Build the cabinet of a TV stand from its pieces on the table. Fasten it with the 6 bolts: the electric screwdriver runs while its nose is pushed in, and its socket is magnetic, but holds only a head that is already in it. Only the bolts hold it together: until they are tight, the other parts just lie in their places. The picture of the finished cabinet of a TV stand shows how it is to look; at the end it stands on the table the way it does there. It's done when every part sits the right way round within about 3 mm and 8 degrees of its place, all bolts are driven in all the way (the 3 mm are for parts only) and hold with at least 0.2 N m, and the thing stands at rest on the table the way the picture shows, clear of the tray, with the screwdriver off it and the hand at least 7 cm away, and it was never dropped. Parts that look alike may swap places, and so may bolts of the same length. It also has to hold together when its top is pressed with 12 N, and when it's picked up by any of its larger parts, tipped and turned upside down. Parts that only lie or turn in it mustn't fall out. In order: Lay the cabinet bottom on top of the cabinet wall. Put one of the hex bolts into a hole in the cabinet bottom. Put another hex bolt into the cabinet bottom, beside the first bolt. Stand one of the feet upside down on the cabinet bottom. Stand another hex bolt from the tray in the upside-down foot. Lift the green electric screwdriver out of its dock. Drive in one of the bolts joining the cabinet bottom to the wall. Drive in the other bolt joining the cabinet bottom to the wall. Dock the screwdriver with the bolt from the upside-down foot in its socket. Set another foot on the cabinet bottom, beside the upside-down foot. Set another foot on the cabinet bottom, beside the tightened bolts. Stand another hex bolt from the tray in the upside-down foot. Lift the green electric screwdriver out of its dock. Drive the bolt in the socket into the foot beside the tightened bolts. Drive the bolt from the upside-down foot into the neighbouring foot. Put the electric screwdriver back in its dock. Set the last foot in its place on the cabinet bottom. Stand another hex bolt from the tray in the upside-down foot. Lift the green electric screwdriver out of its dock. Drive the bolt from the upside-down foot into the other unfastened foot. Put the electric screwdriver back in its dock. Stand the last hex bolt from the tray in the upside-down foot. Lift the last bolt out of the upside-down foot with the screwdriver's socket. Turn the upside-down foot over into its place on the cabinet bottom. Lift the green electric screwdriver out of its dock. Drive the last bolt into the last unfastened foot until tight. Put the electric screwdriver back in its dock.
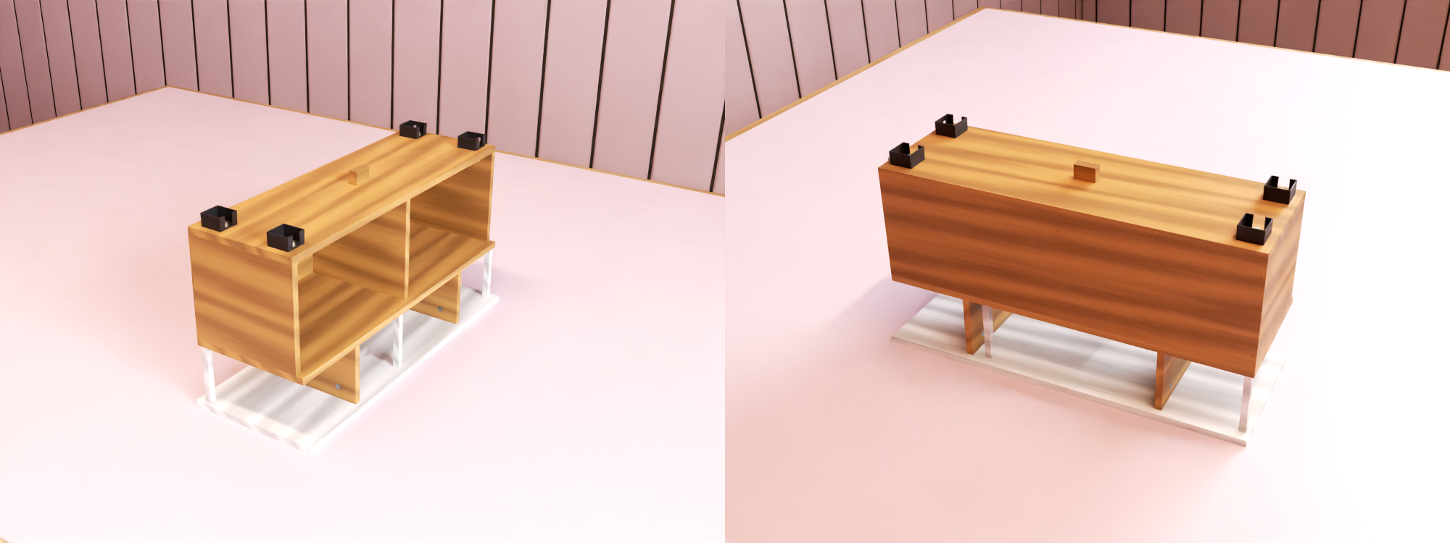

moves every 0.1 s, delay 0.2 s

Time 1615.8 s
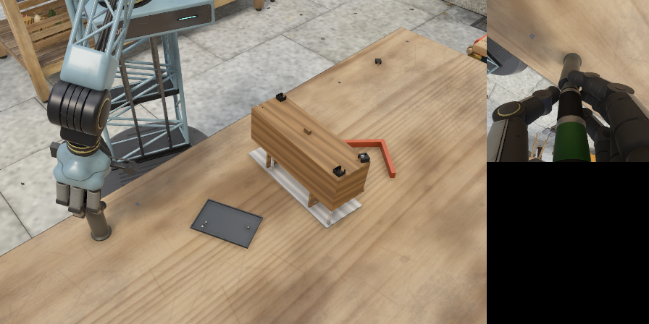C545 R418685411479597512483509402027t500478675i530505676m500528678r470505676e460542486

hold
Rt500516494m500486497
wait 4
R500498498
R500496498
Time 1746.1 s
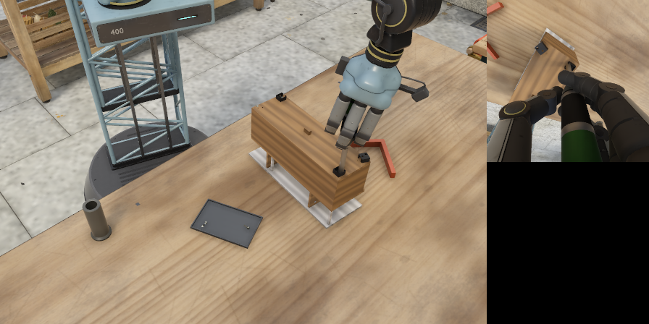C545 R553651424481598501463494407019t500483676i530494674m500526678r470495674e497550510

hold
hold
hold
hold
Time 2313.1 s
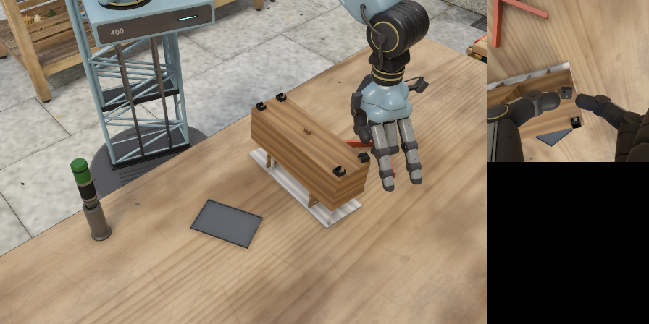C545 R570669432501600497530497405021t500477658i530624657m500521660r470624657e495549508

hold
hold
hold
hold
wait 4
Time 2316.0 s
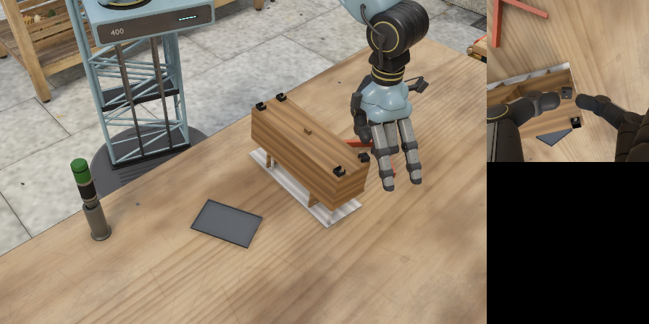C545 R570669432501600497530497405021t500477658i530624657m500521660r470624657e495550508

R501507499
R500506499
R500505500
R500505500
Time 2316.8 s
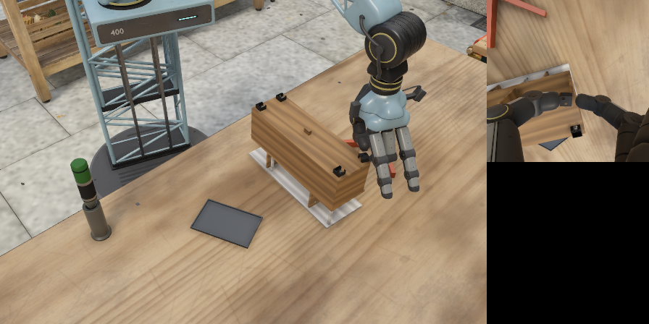C545 R570675432501600497530497405021t500477658i530624657m500521660r470624657e497552507

R499504500
R499503500
hold
hold
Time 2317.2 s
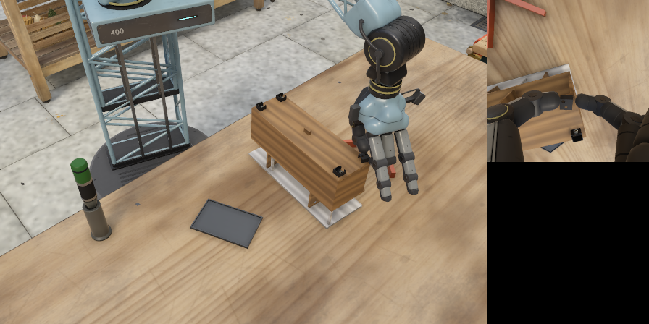C545 R570676432501600497530497405021t500477658i530624657m500521660r470624657e497553506

R500500500
hold
hold
hold
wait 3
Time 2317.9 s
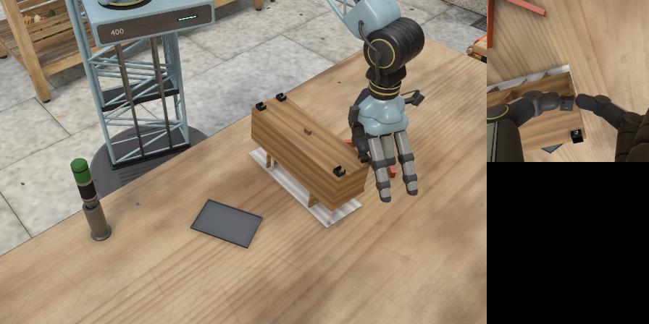C545 R570677432501600497530497405021t500477658i530624657m500521660r470624657e497553506

hold
hold
hold
hold
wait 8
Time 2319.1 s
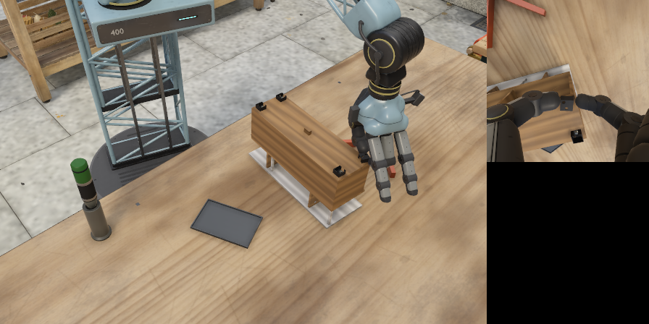C545 R570677432501600497530497405021t500477658i530624657m500521660r470624657e497553506

hold
hold
hold
hold
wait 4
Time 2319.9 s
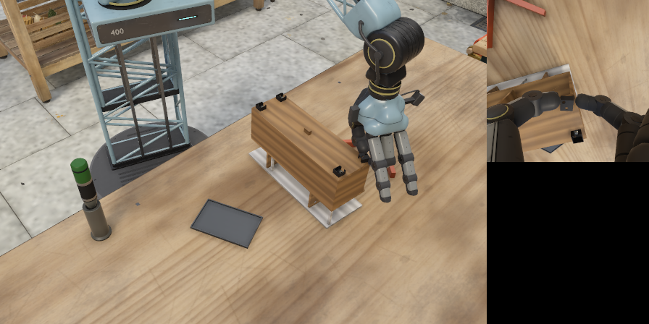C545 R570677432501600497530497405021t500477658i530624657m500521660r470624657e497553506

hold
hold
hold
hold
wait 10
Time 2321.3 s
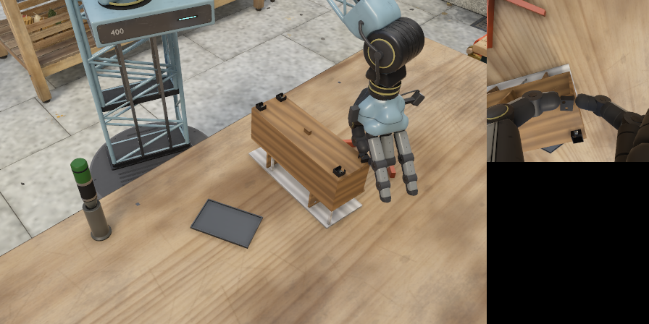C545 R570677432501600497530497405021t500477658i530624657m500521660r470624657e497553506

hold
hold
R499499500
hold
hold
R500499500
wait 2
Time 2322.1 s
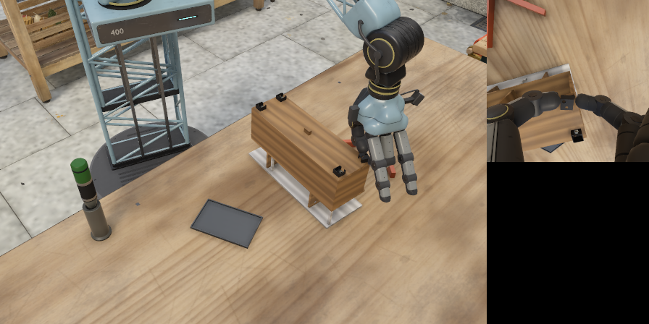C545 R570677432501600497530497405021t500477658i530624657m500521660r470624657e497553506

hold
hold
hold
hold
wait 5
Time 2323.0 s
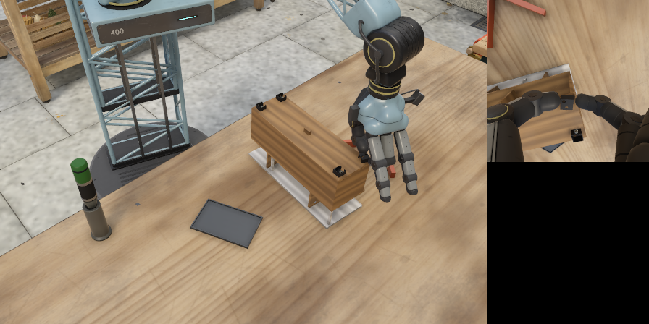C545 R570676432501600497530497405021t500477658i530624657m500521660r470624657e497553506

hold
hold
hold
hold
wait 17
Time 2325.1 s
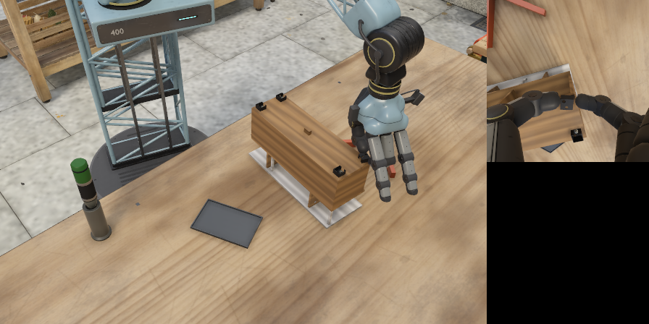C545 R570676432501600497530497405021t500477658i530624657m500521660r470624657e497553506

hold
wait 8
Rt500503500m500498500
Rt500502500m500499500
R499500500t500503499i500497503m500498499r500497503
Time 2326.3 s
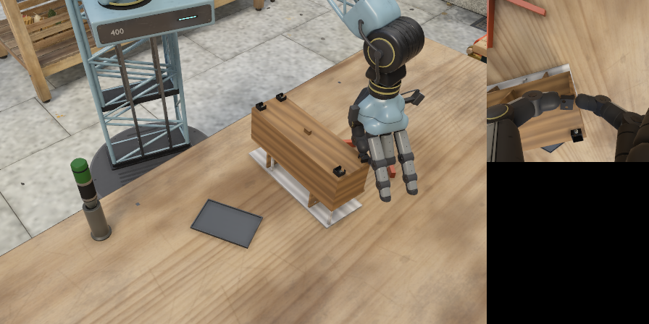C545 R570676432501600497530497405021t500477658i530624657m500521660r470624657e497553506

Ri500495505r500495505
Ri500494505r500494505
Ri500497502r500497502
Rr500499501
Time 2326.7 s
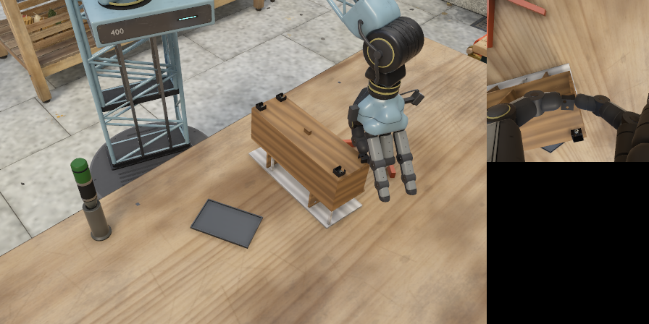C545 R570676432501600497530497405017t500479657i530620661m500520659r470620661e497553506

R500498500i500503497r500497502
R500497500
R500494500i500505496r500498501
R499493500m500499500r500499501
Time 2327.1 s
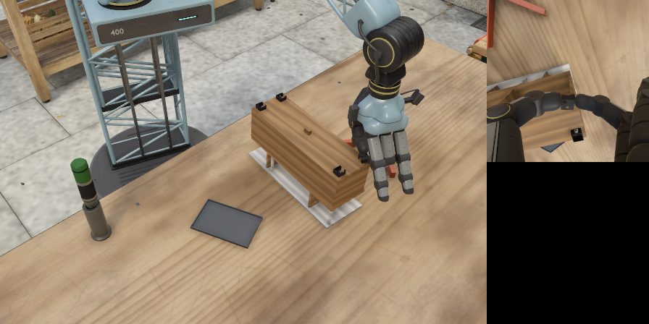C545 R570676432501600497530497405017t500480657i530614666m500520659r470617664e497553506

hold
hold
R500500500
hold
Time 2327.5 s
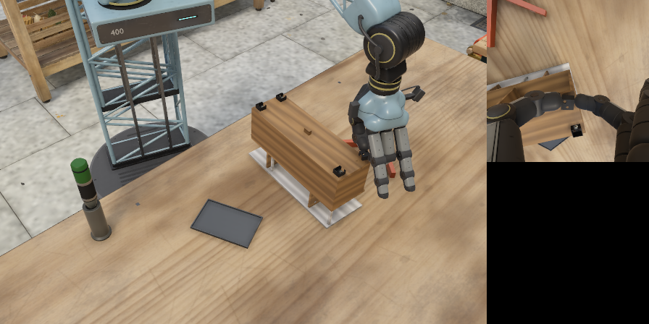C545 R570674432501600497530497405017t500480657i530617664m500519660r470616664e496552507

hold
hold
hold
hold
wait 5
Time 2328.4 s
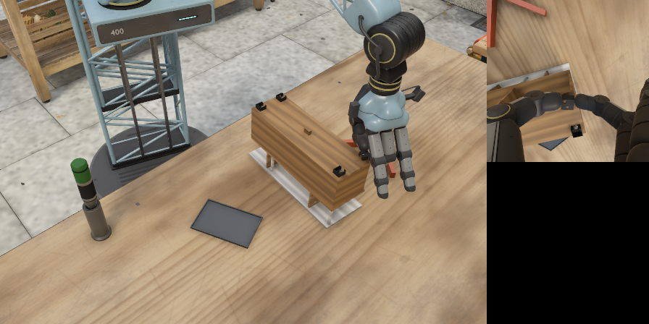C545 R570674432501600497530497405017t500480657i530617664m500519660r470616665e496552507

hold
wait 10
Rm500498499
hold
hold
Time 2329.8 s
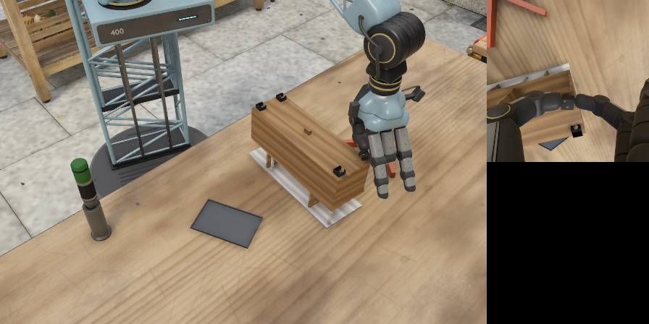C545 R570674432501600497530497405017t500480657i530617664m500519660r470616665e496552507

Rt500501500
hold
hold
hold
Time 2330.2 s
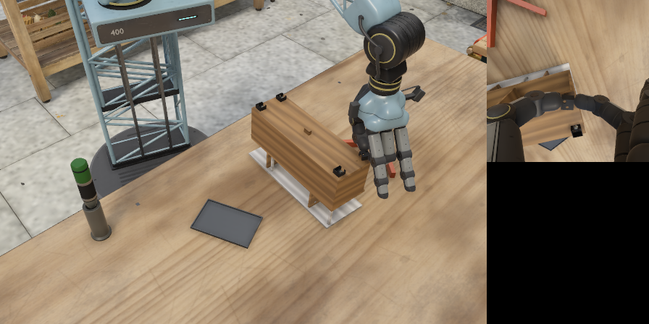C545 R570674432501600497530497405016t500480657i530617664m500519659r470616665e496552507

R500499500
R499494500501499499500
R498490500503498497500
R495490500506497492500
